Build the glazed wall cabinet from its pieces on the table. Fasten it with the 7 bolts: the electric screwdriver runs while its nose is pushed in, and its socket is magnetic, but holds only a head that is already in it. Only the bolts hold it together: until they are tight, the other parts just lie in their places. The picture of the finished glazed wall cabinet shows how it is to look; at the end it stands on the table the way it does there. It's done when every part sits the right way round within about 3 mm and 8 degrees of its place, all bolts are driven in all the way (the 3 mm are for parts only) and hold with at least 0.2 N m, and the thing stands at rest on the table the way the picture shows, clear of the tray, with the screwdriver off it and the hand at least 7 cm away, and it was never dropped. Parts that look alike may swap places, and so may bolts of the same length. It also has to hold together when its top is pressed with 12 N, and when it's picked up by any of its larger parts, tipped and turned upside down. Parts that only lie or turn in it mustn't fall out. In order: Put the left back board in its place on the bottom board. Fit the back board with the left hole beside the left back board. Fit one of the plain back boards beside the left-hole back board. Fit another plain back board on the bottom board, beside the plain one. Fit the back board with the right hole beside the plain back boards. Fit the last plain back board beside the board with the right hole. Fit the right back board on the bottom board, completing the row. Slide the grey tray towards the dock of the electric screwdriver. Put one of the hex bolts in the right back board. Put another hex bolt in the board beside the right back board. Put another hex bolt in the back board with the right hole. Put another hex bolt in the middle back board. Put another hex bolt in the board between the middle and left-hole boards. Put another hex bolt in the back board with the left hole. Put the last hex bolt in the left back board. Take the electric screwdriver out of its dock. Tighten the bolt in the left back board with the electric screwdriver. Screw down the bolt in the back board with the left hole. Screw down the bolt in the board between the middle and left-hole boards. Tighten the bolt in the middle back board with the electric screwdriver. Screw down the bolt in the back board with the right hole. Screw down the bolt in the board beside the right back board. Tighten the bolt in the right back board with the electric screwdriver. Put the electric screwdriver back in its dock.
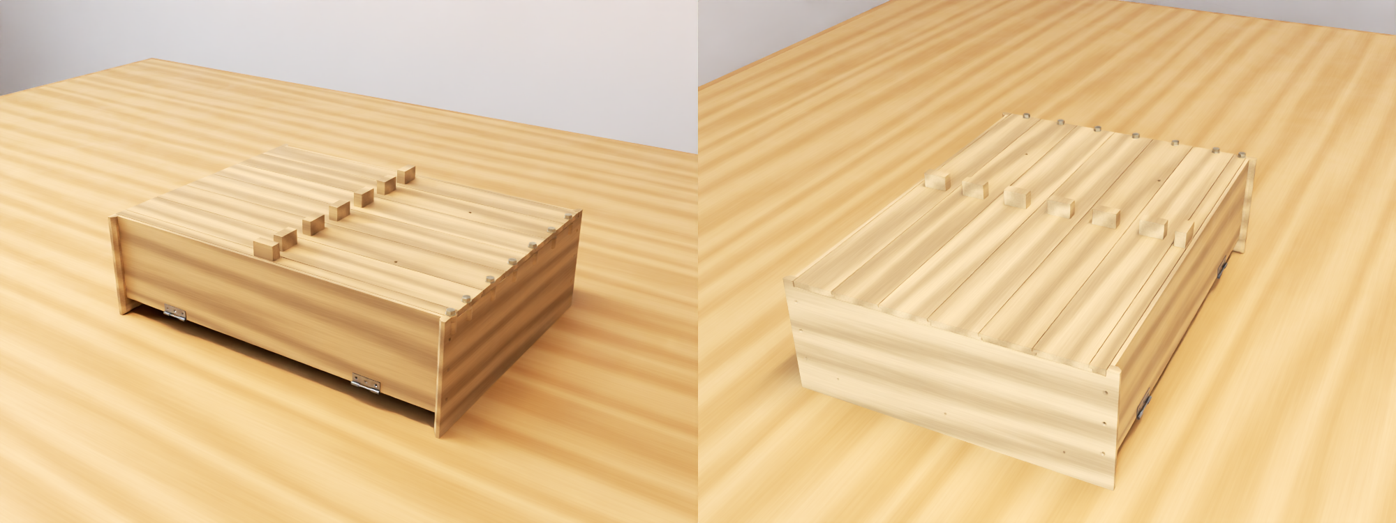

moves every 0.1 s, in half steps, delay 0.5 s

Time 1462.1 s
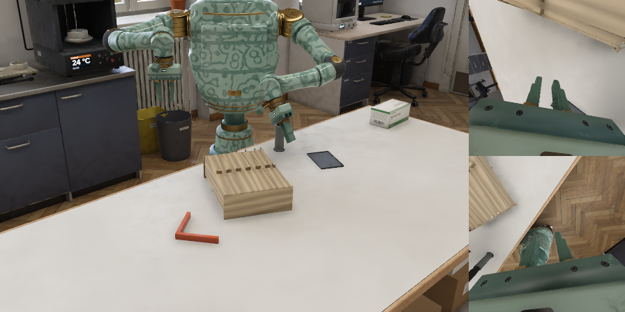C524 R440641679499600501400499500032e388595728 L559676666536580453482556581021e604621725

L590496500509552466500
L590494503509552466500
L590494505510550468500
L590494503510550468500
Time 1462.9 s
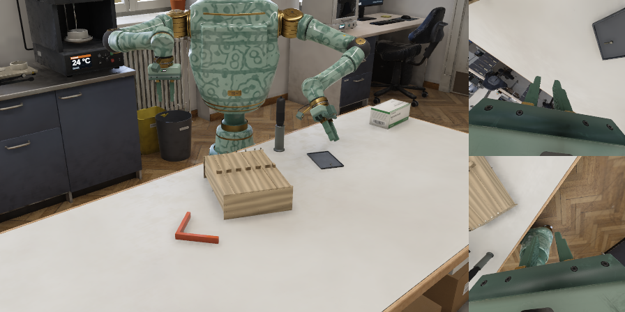C524 R440641679499600501400499500032e388595728 L598675666531570436567531567025e630606746

L546498501505526484500
L525498500503514492500
hold
hold
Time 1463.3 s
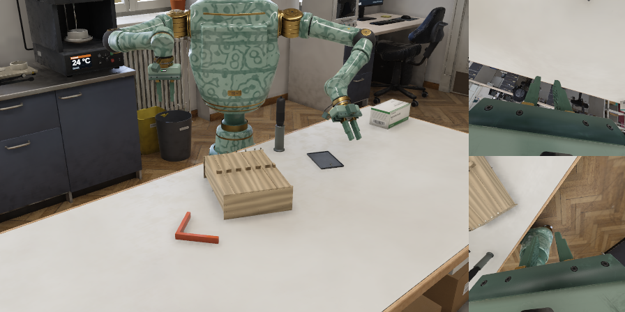C524 R440641679499600501400499500032e388595728 L617674666524568431591509540025e636600758

hold
L501500502
hold
hold
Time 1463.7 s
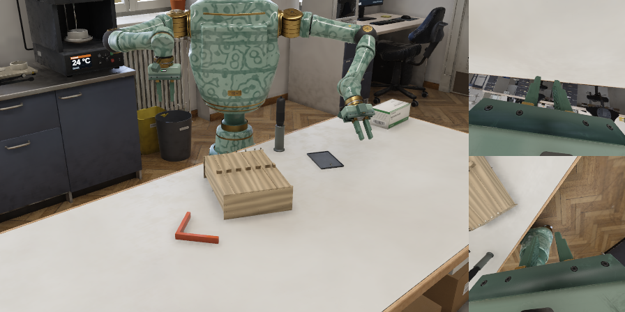C524 R440641679499600501400499500032e388595728 L623674666520568430596501528025e638599761

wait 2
B496496500
B490488499
L497494504499500498500 B483479499
B477472499
B473467498
B471466498
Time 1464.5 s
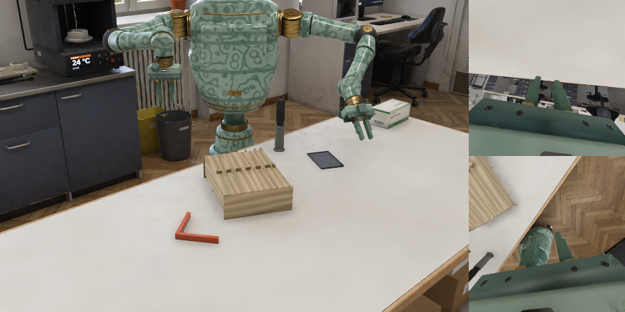C524 R440641679499600501400499500032e388595728 L623674666520568430596501529025e638599761

L500500500 B472467498
B476471499
B482478499
B490487499
